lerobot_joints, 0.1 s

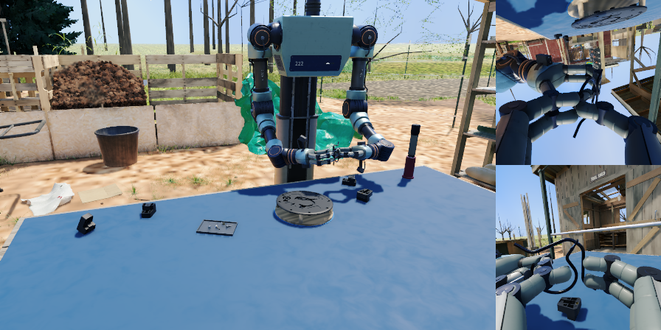R joints -9 -4 78 114 -57 -31, 481 -33 922, 64 75 17, 77 -64 -4, 13, tips 0 -16 130, 12 13 131, -12 13 131. L joints -4 -2 76 98 -75 149, 440 -2 914, 29 -96 6, 93 30 20, 0, tips 0 7 129, 12 -7 130, -12 -7 131. Torso joints 796. Base. Camera 1616 -536 1289, -94 15 -32, 16 99 0
{"right_j1.pos": -9.1, "right_j2.pos": -3.9, "right_j3.pos": 77.9, "right_j4.pos": 113.7, "right_j5.pos": -57.3, "right_j6.pos": -31.1, "right_grip.pos": 10, "right_thumb_x.pos": 0.0, "right_thumb_y.pos": -16.5, "right_thumb_z.pos": 129.8, "right_index_x.pos": 11.5, "right_index_y.pos": 13.5, "right_index_z.pos": 130.7, "right_middle_x.pos": -11.5, "right_middle_y.pos": 13.3, "right_middle_z.pos": 130.7, "left_j1.pos": -3.8, "left_j2.pos": -1.8, "left_j3.pos": 76.5, "left_j4.pos": 97.6, "left_j5.pos": -74.7, "left_j6.pos": 149.1, "left_grip.pos": 0, "left_thumb_x.pos": 0.0, "left_thumb_y.pos": 6.6, "left_thumb_z.pos": 128.5, "left_index_x.pos": 11.5, "left_index_y.pos": -7.0, "left_index_z.pos": 130.3, "left_middle_x.pos": -11.5, "left_middle_y.pos": -7.3, "left_middle_z.pos": 130.5, "t1.pos": 795.8, "forward.pos": 0.0, "left.pos": 0.0, "turn_left.pos": 0.0}

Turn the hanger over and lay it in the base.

{"right_j1.pos": -9.1, "right_j2.pos": -3.9, "right_j3.pos": 77.9, "right_j4.pos": 113.7, "right_j5.pos": -57.3, "right_j6.pos": -31.1, "right_grip.pos": 6, "right_thumb_x.pos": 0.0, "right_thumb_y.pos": -12.0, "right_thumb_z.pos": 129.8, "right_index_x.pos": 11.5, "right_index_y.pos": 14.1, "right_index_z.pos": 130.8, "right_middle_x.pos": -11.5, "right_middle_y.pos": 13.9, "right_middle_z.pos": 130.8, "left_j1.pos": -3.7, "left_j2.pos": -1.8, "left_j3.pos": 76.4, "left_j4.pos": 97.7, "left_j5.pos": -74.7, "left_j6.pos": 149.0, "left_grip.pos": 0, "left_thumb_x.pos": 0.0, "left_thumb_y.pos": 1.7, "left_thumb_z.pos": 124.6, "left_index_x.pos": 11.5, "left_index_y.pos": -4.0, "left_index_z.pos": 128.9, "left_middle_x.pos": -11.5, "left_middle_y.pos": -3.4, "left_middle_z.pos": 128.5, "t1.pos": 795.8, "forward.pos": 0.0, "left.pos": -0.1, "turn_left.pos": 0.0}
